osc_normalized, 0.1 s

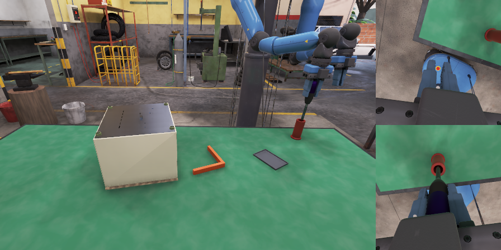R 496 137 230, -1 0 -100, 18 -98 0, 31. L 372 302 252, 15 5 -99, 28 -96 0, 12. Base. Camera 1379 -281 492, -88 -13 -46, -15 99 1

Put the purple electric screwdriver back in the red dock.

[-0.008, -0.003, -0.108, 0.000, 0.000, 0.000, 0.55, 0.000, 0.000, 0.000, 0.000, 0.000, 0.000, 0.75, 0.000, 0.000, 0.000]
